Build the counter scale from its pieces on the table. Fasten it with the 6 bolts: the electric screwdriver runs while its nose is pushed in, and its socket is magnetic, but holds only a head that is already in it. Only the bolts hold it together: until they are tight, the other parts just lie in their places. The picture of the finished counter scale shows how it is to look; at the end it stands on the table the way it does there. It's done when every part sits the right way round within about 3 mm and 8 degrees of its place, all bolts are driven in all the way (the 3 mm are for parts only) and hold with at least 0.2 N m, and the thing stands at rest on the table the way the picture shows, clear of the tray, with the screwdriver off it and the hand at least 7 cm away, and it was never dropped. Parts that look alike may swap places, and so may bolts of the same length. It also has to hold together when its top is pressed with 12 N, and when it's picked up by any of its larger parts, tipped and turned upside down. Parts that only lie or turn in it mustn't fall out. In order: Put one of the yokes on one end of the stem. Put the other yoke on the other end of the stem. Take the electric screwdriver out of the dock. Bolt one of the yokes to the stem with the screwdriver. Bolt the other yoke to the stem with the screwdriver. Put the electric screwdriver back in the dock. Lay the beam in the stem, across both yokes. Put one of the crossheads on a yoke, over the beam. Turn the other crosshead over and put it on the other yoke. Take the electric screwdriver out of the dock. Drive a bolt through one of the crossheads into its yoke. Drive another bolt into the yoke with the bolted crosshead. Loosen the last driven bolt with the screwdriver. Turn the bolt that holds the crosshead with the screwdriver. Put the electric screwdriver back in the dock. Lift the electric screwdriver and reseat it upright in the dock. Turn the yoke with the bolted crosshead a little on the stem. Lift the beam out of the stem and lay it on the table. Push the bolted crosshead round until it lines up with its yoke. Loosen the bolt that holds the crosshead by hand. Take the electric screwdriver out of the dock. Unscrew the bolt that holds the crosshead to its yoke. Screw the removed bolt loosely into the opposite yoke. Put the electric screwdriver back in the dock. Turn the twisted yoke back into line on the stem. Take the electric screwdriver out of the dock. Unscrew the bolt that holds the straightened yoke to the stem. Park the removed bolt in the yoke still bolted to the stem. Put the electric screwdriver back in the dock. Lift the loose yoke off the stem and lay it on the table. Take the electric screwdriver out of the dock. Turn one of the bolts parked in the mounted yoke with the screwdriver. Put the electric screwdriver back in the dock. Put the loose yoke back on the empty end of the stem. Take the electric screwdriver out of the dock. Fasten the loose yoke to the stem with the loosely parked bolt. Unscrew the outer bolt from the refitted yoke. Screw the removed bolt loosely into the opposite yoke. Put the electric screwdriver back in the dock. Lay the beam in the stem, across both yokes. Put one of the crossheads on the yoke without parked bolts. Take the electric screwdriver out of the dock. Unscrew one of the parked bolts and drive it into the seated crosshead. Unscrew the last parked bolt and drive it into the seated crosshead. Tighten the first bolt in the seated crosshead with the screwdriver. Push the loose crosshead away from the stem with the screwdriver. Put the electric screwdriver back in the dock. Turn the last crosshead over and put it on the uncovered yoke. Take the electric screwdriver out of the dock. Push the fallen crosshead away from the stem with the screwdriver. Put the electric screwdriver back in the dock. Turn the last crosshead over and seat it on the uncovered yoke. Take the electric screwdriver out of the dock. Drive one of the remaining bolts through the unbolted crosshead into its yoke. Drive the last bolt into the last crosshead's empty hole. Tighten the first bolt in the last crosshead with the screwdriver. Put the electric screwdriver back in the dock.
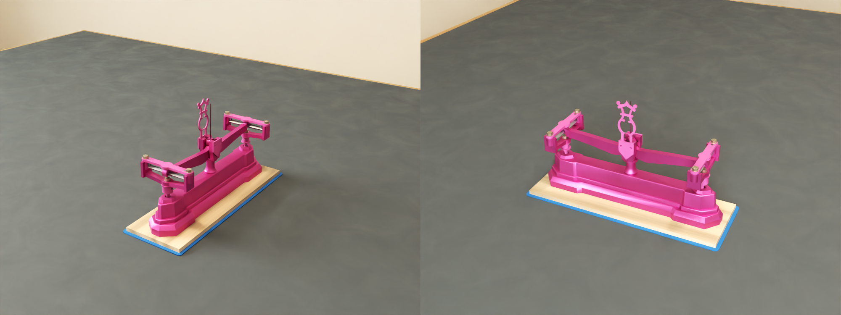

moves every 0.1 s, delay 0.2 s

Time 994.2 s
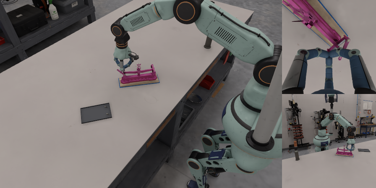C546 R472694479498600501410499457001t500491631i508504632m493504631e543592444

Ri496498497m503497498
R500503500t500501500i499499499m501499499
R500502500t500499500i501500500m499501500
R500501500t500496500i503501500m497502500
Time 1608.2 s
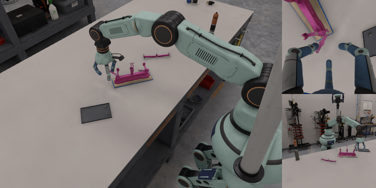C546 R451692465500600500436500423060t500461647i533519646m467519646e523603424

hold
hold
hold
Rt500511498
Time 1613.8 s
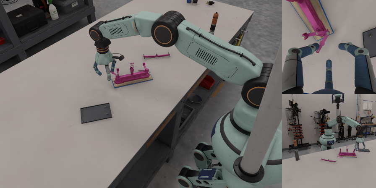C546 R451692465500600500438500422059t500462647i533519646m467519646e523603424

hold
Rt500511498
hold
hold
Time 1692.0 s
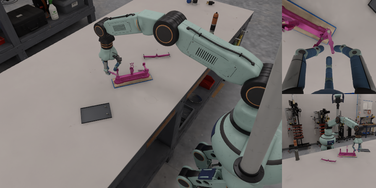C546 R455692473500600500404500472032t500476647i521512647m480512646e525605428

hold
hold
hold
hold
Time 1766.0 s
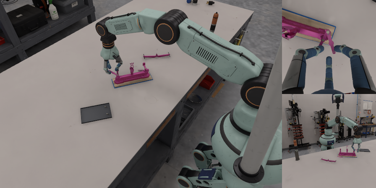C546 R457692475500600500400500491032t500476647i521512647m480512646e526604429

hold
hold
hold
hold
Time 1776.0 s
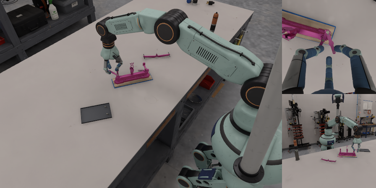C546 R457692475500600500400500493032t500476647i521512647m480512646e526603429

hold
hold
hold
hold
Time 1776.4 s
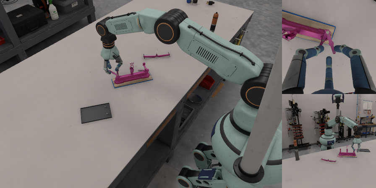C546 R457692475500600500400500493032t500476647i521512647m480512646e526603429

hold
hold
hold
hold
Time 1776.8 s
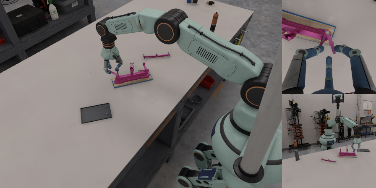C546 R457692475500600500400500493032t500476647i521512647m480512646e526603429

hold
hold
hold
hold
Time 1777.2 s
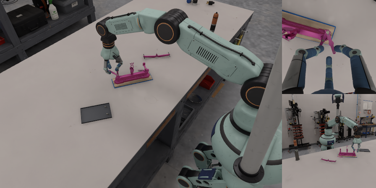C546 R457692475500600500400500493032t500476647i521512647m480512646e526603429

hold
hold
hold
hold
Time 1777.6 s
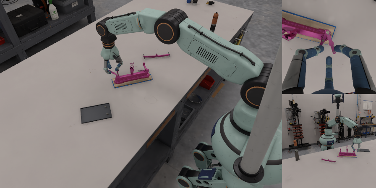C546 R457692475500600500400500493032t500476647i521512647m480512646e526603429

Ri494495497
hold
hold
hold
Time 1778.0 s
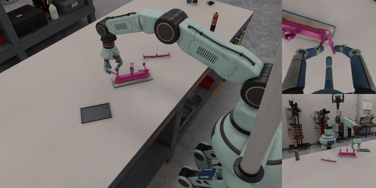C546 R457692475500600500400500493032t500476647i521512646m480512646e526603429

hold
hold
Ri495495498
hold
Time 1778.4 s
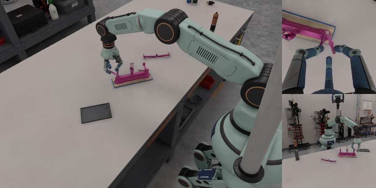C546 R457692475500600500400500493032t500476647i521512646m480512646e526603429

hold
hold
hold
hold
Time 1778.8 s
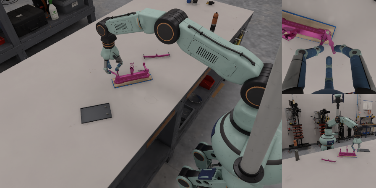C546 R457692475500600500400500493032t500476647i521512647m480512646e526603429

hold
hold
hold
hold
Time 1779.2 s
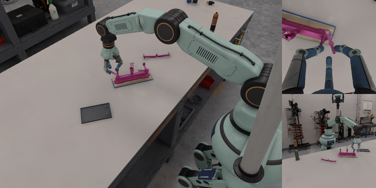C546 R457692475500600500400500493032t500476647i521512647m480512646e526603429

hold
hold
Ri496497498
hold
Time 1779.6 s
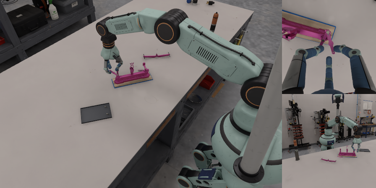C546 R457692475500600500400500493031t500476647i520511646m480512646e526603429

Ri497497498
hold
hold
hold
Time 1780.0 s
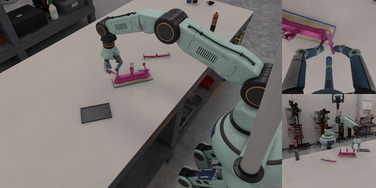C546 R457692475500600500400500493031t500476647i520511646m480512646e526603429

Ri497497499
hold
Ri498498499
hold
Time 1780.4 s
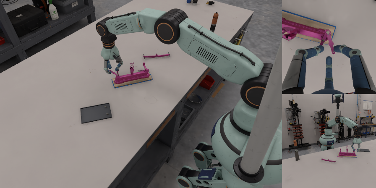C546 R457692475500600500400500493031t500476647i520511646m480512646e526603429

Ri498498499
hold
hold
hold
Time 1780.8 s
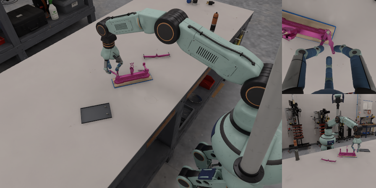C546 R457692475500600500400500493031t500476647i520512646m480512646e526603429

hold
Ri498498500
hold
hold
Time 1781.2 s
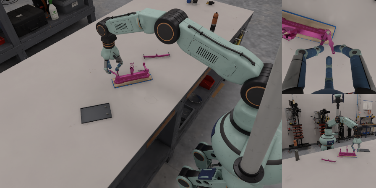C546 R457692475500600500400500493031t500476647i521512646m480512646e526603429

hold
hold
hold
Ri498499499
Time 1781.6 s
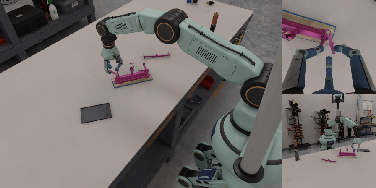C546 R457692475500600500400500493031t500476647i521512647m480512646e526603429

hold
hold
hold
Ri499498499
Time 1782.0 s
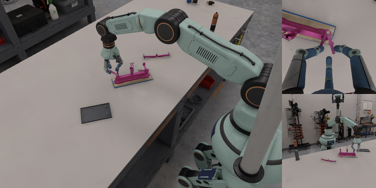C546 R457692475500600500400500493031t500476647i520512647m480512646e526603429

hold
hold
hold
hold
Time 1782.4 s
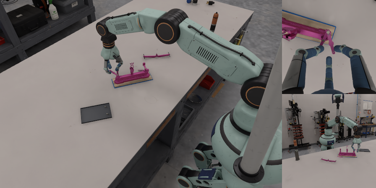C546 R457692475500600500400500493032t500476647i521512646m480512646e526603429

hold
hold
hold
hold
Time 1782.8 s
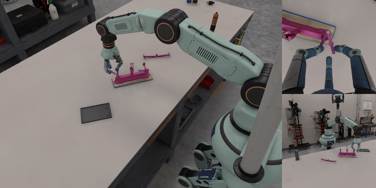C546 R457692475500600500400500493032t500476647i521512646m480512646e526603429

hold
hold
hold
hold
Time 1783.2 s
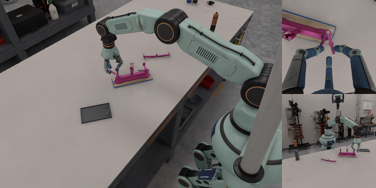C546 R457692475500600500400500493032t500476647i521512646m480512646e526603429

hold
hold
Ri499499499
Ri499499500
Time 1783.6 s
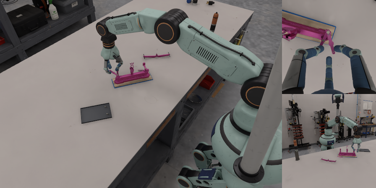C546 R457692475500600500400500493032t500476647i521512646m480512646e526603429

hold
hold
hold
hold
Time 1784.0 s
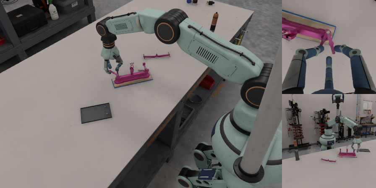C546 R457692475500600500400500493032t500476647i521512647m480512646e526603429

hold
hold
hold
hold
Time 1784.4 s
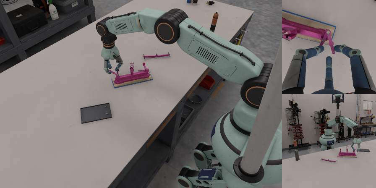C546 R457692475500600500400500493032t500476647i521512647m480512646e526603429

hold
hold
hold
hold
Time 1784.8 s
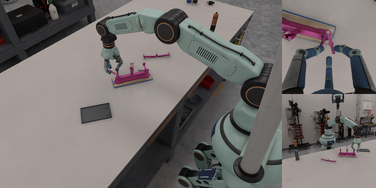C546 R457692475500600500400500493032t500476647i521512647m480512646e526603429

hold
hold
Rt500500501
hold
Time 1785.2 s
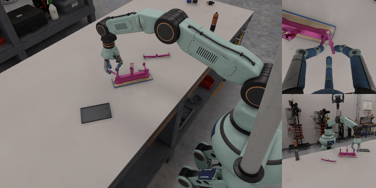C546 R457692475500600500400500493032t500476647i521512647m480512646e526603429

R500500501500501500500
hold
R501501500500501500500i498499499
R502500501500501500500t500500499
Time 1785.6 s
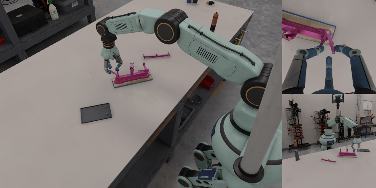C546 R457692475500600500400500494032t500476647i521512647m480512646e526604429

R501500501500501500500
R501500501500501500500
Ri498498499
hold
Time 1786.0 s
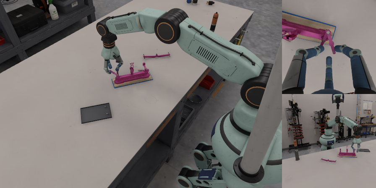C546 R457692475500600500400500495032t500476646i521513647m480512646e527603429

Ri498497499
Rt500499500
Ri497497499
hold
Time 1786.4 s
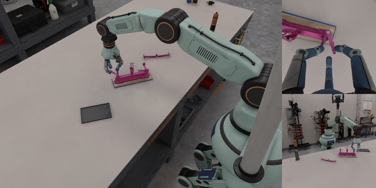C546 R458692475500600500400500496032t500476646i521513647m480512646e527603429

Ri497497499
hold
Rt500500501i497496499
hold
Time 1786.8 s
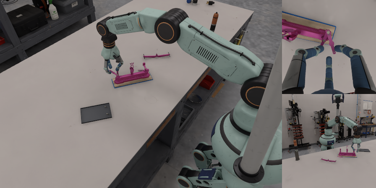C546 R458692475500600500400500496032t500476646i521513647m480512646e527603429

hold
Ri496496498
hold
hold
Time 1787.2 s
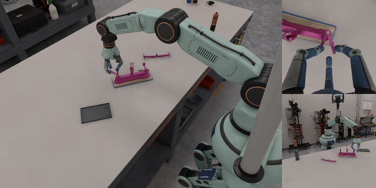C546 R458692475500600500400500496032t500476647i521512647m480512646e527603429

hold
Rt500500499
hold
hold
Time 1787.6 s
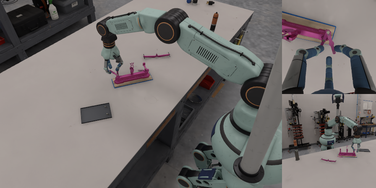C546 R457692475500600500400500496032t500476647i521512647m480512646e527603429

hold
hold
Ri496496498
hold
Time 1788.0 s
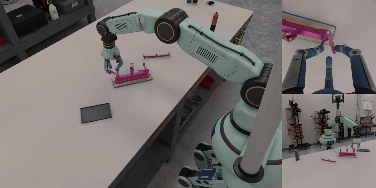C546 R457692475500600500400500496032t500476646i521512647m480512646e527603429

hold
hold
hold
hold
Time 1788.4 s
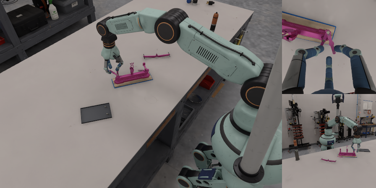C546 R457692475500600500400500496032t500476646i521512647m480512646e527603429

hold
hold
hold
hold
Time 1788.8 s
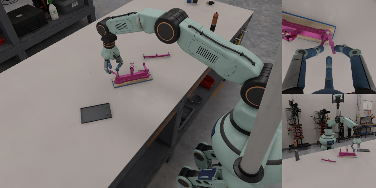C546 R457692475500600500400500496032t500476646i521512647m480512646e527603429

hold
hold
hold
hold
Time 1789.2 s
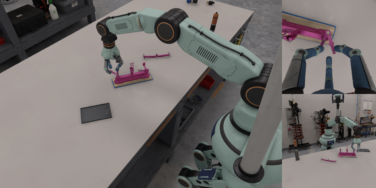C546 R457692475500600500400500496032t500476646i521512647m480512646e527603429

Ri496495498
hold
hold
hold
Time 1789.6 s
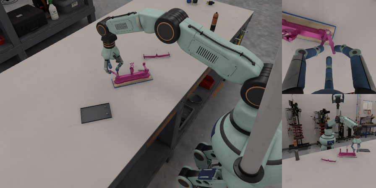C546 R457692475500600500400500496032t500476646i521512647m480512646e527603429

hold
Ri495496498
hold
hold
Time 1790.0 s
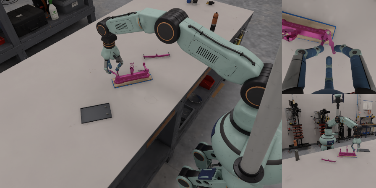C546 R457692475500600500400500496032t500476646i521512647m480512646e527603429

hold
hold
hold
hold
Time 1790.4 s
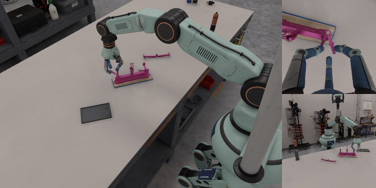C546 R457692475500600500400500496032t500476646i521512647m480512646e527603429

hold
hold
hold
hold
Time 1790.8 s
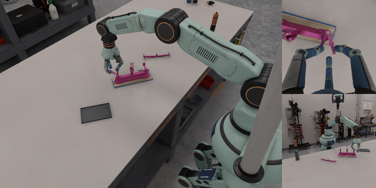C546 R457692475500600500400500496032t500476646i521512647m480512646e527603429

hold
hold
hold
hold
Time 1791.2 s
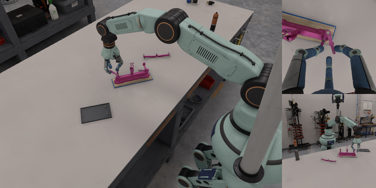C546 R457692475500600500400500496032t500476646i521512647m480512646e527603429

hold
hold
hold
Ri495495499
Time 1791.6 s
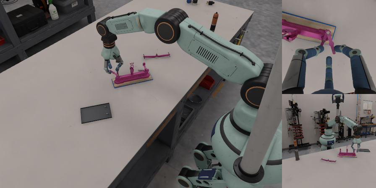C546 R457692475500600500400500496032t500476646i521512647m480512646e527603429

hold
hold
hold
hold
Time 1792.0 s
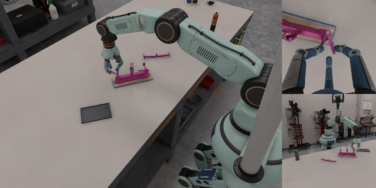C546 R457692475500600500400500496032t500476646i521512647m480512646e527603429

hold
Ri495495497
hold
hold
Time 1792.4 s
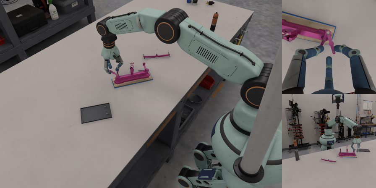C546 R457692475500600499400500496032t500476646i521512647m480512646e527603429

hold
hold
Ri496496497
hold
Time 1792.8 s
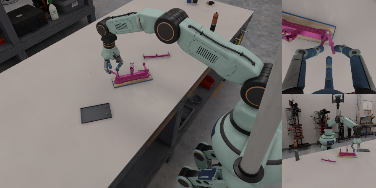C546 R457692475500600499400500496031t500476646i520512647m480512646e527603429

hold
Ri496496498
hold
hold
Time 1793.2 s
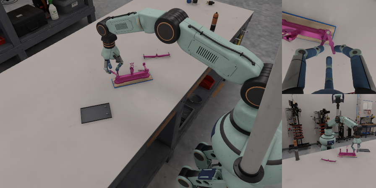C546 R457692475500600500400500496032t500476646i521512646m480512646e527603429

hold
hold
hold
Ri496496499
